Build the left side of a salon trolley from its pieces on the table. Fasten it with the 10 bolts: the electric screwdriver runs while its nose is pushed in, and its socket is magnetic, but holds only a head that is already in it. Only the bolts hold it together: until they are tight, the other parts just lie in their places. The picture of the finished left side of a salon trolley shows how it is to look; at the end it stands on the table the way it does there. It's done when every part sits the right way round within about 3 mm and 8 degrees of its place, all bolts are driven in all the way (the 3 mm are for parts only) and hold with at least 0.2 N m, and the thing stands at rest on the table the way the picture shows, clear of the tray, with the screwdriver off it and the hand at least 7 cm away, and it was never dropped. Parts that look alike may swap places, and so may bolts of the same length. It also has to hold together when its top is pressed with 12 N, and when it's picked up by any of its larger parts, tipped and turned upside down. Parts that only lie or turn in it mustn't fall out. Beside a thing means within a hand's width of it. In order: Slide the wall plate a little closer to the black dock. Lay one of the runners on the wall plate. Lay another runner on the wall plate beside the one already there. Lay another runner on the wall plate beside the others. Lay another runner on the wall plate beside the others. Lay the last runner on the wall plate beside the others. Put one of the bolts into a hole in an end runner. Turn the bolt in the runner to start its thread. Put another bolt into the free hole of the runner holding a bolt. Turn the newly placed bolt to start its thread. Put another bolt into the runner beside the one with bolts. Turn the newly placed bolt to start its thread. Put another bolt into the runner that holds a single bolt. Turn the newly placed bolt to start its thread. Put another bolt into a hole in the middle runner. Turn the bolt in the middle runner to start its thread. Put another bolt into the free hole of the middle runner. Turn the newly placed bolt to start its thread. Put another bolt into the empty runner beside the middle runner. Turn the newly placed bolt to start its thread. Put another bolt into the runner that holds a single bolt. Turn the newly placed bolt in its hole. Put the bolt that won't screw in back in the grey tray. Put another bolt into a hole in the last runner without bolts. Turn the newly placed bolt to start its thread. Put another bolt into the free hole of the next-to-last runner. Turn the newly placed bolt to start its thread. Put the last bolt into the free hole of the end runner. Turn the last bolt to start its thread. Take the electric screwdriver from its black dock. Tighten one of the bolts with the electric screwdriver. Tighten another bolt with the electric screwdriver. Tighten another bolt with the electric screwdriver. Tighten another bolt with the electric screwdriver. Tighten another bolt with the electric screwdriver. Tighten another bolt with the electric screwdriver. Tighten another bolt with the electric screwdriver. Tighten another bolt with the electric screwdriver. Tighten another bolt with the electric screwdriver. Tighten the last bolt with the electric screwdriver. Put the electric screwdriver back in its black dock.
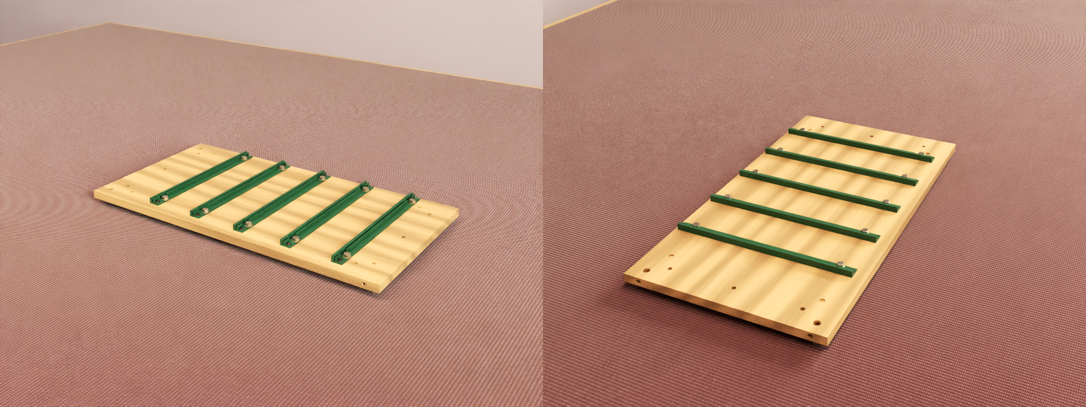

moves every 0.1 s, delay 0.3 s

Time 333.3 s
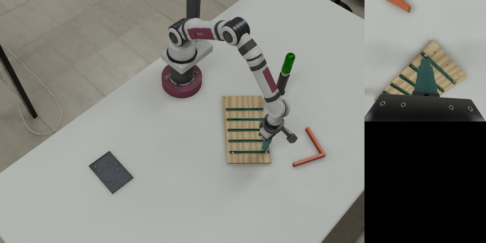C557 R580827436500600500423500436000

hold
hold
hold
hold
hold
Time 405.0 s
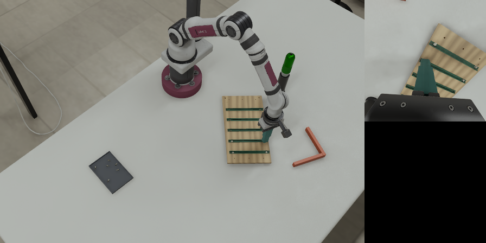C557 R581830446501600500409501459000

R500502500500524500500
R500502500500539501500
R500502500500551501500
R500502500500557500500
R500502500500559500500
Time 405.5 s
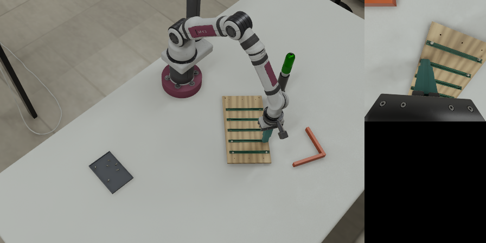C557 R581831446500600500400500491000

R499502500500558500500
R500502500500558500500
R500502500500559500500
R500502500500559501500
R499502500500558501500
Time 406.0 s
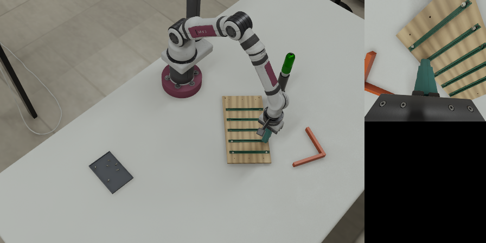C557 R581831446501600500441501581000

R499502500500558500500
R500502501500558500500
R500502501500559500500
R500502500500559500500
R499502500500558500500
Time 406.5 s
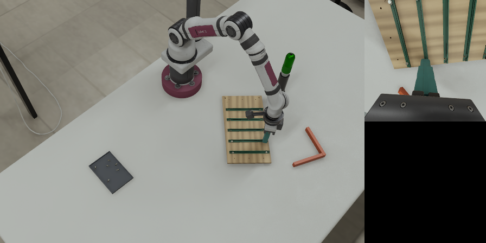C557 R581831446501600499540500592000

R499502500501558500500
R499502500501558500500
R499502501500559500500
R500502501500559500500
R500502501500558500500
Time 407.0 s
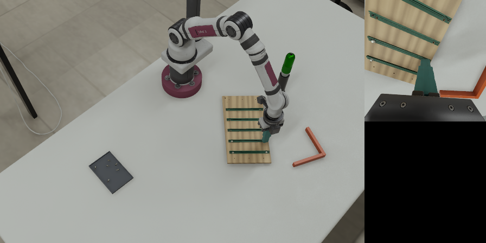C557 R581831447501600499599499511000

R500502500500558500500
R499502500500558500500
R499502501501559500500
R500502501500559500500
R500502500500558500500
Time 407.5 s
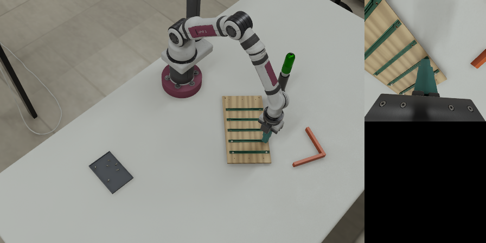C557 R582831446500600499567499426000

R500502500500558500500
R500502500500557500500
R500502500500549500500
R500502500500538500500
R500500500500522500500
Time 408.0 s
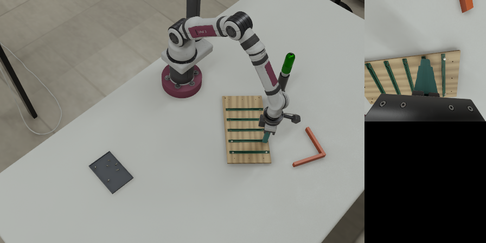C557 R582831446500600500470500405000

R500499500499505500500
R500498500499480500500
R500499500500459500500
R500499500500447500500
R500500500500444500500
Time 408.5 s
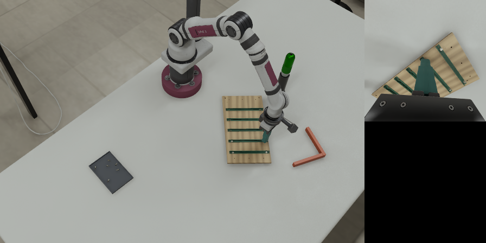C557 R582830446500600499434500425000

R500500500500443500500
R500500500500442500500
R500500500500442500500
R500500500500443500500
R500501500500442501500
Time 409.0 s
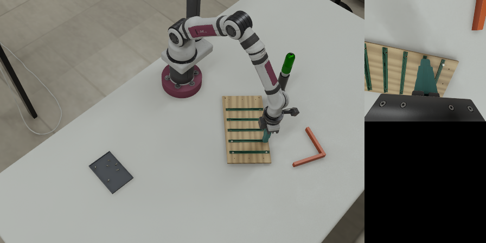C557 R582830446500600499525499403000

R500501500500446501500
R500502501501466500500
R500502500501491500500
R500502500500519500500
R500502500500541500500
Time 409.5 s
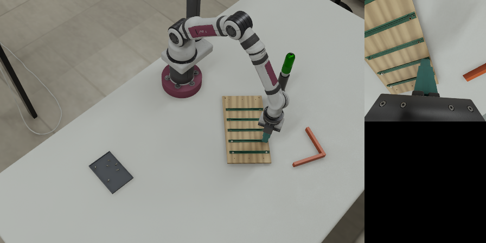C557 R581831447501600499596499471000

R500502500500553500500
R500502500500558500500
R500502500500559500500
R500502500500559500500
R500502500500559500500
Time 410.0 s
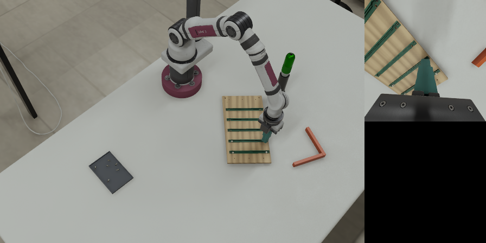C557 R581831447500600500565499424000

R500502500500559500500
R500502500500559500500
R500502500500555500500
R500500499500536500500
R499498500
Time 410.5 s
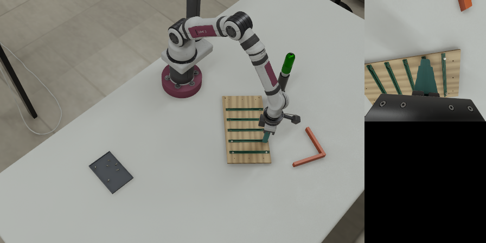C557 R582831446501600500457500410000

R498495502
R497493503
R495493505500501501500
R495494505
R496497503
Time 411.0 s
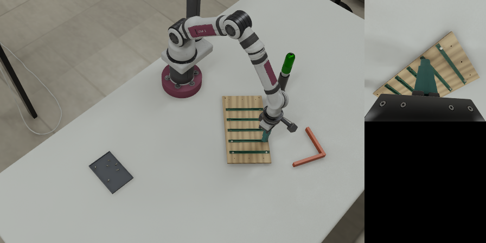C557 R581829447501600500431501427000

hold
R500500500
hold
hold
hold
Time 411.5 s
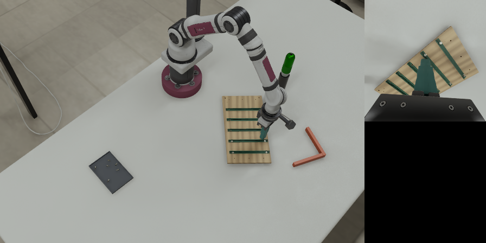C557 R579827448500600500431500428000

hold
hold
hold
hold
hold
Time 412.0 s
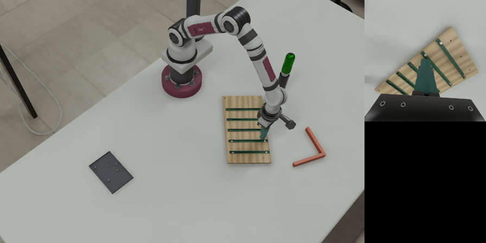C557 R579827448500600500431500428000

hold
hold
hold
hold
hold
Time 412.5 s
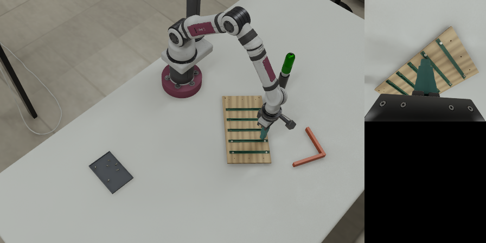C557 R579827448500600500431500428000

hold
hold
hold
hold
hold
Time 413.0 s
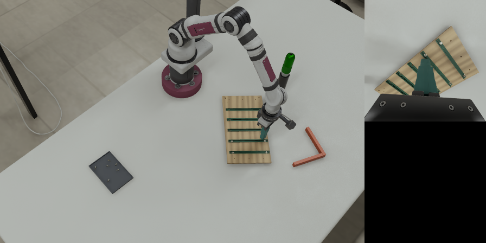C557 R579827448500600500431500428000

hold
hold
hold
hold
hold
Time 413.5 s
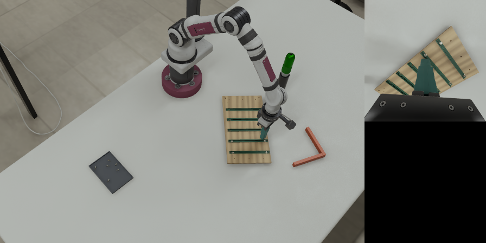C557 R579827448500600500431500428000

hold
hold
hold
hold
hold
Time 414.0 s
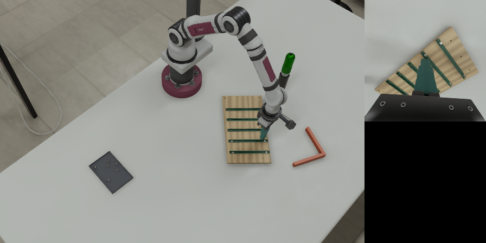C557 R579827448500600500431500428000

hold
hold
hold
hold
hold
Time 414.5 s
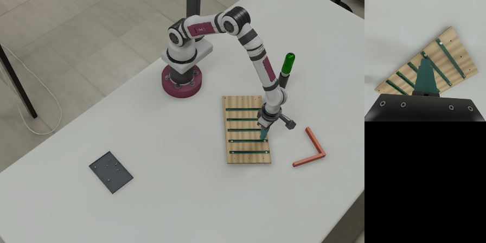C557 R579827448500600500431500428000

hold
hold
hold
hold
hold
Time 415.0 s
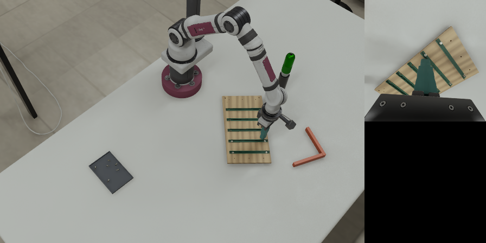C557 R579827448500600500431500428000

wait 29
R498500499500499500500
R494500498500498500500
R485499495500494500500
R475497492500490500500
R463496488500486500500
R455496485500483501500
